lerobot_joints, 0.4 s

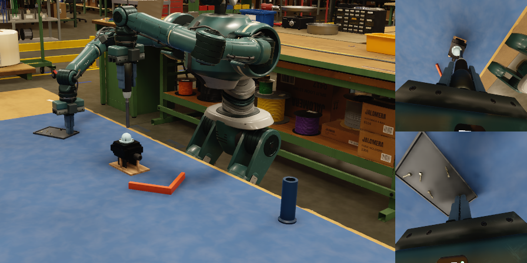R joints 80 63 -103 92 -96 68 122, 453 -368 776, 0 0 -100, -100 1 0, 1. L joints 98 21 -80 94 -81 102 -5, 439 42 1032, -1 -1 -100, -98 -17 1, 34. Torso joints 354. Base. Camera 1268 1432 1377, -60 -74 -30, -78 62 2
{"right_j1.pos": 79.7, "right_j2.pos": 62.9, "right_j3.pos": -102.6, "right_j4.pos": 92.4, "right_j5.pos": -96.0, "right_j6.pos": 68.3, "right_j7.pos": 121.9, "right_grip.pos": 1, "left_j1.pos": 97.8, "left_j2.pos": 20.6, "left_j3.pos": -79.8, "left_j4.pos": 93.8, "left_j5.pos": -81.5, "left_j6.pos": 102.0, "left_j7.pos": -5.2, "left_grip.pos": 31, "t1.pos": 354.2, "forward.pos": 0.0, "left.pos": 0.0, "turn_left.pos": 0.0}

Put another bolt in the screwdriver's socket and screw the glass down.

{"right_j1.pos": 82.1, "right_j2.pos": 63.7, "right_j3.pos": -99.0, "right_j4.pos": 93.5, "right_j5.pos": -87.3, "right_j6.pos": 72.3, "right_j7.pos": 99.7, "right_grip.pos": 0, "left_j1.pos": 99.0, "left_j2.pos": 20.4, "left_j3.pos": -80.6, "left_j4.pos": 93.3, "left_j5.pos": -80.4, "left_j6.pos": 101.6, "left_j7.pos": -4.8, "left_grip.pos": 0, "t1.pos": 351.2, "forward.pos": 0.0, "left.pos": 0.2, "turn_left.pos": 0.0}
